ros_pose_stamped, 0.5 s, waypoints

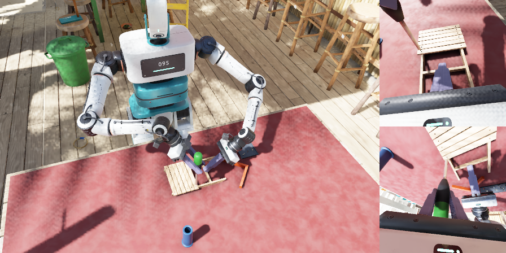R 554 38 178, 37 52 -77, -82 58 0, 35. L 477 106 34, 1 -72 -69, -100 0 -1, 0. Base. Camera 1231 -249 1186, -66 23 -72, 32 95 1
right_pose: {position: {x: 0.5536, y: 0.0381, z: 0.1784}, orientation: {x: -0.433, y: 0.836, z: 0.154, w: 0.299}}
right_gripper: {position: 0.0351}
left_pose: {position: {x: 0.4771, y: 0.1060, z: 0.0335}, orientation: {x: 0.650, y: -0.650, z: 0.281, w: 0.276}}
left_gripper: {position: 0.0000}
base: {forward: 0.0000, left: 0.0000, turn_left: 0.000}

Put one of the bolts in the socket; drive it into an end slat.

right_pose: {position: {x: 0.5537, y: 0.0380, z: 0.1743}, orientation: {x: -0.434, y: 0.836, z: 0.154, w: 0.298}}
right_gripper: {position: 0.0000}
left_pose: {position: {x: 0.4742, y: 0.1079, z: 0.0228}, orientation: {x: 0.653, y: -0.653, z: 0.271, w: 0.273}}
left_gripper: {position: 0.0001}
base: {forward: -0.0002, left: 0.0000, turn_left: 0.000}
